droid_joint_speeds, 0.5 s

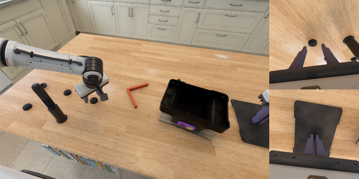R joints 89 41 -119 47 111 -68 3, 576 -440 19, -1 0 -100, 1 100 0, 7. L joints 97 47 -120 106 65 -78 126, 489 329 51, 21 37 -91, -86 50 0, 58. Torso joints 333. Base. Head 15 47. Camera 148 20 542, 66 18 -73, 26 -97 0

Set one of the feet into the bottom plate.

[0.47, 0.17, -0.02, 0.51, -0.10, -0.28, 0.00, 1.00, 0.01, 0.00, 0.00, 0.00, 0.00, 0.00, 0.00, 0.55, -0.003, 0.000, 0.000, 0.000, 0.00, 0.00]
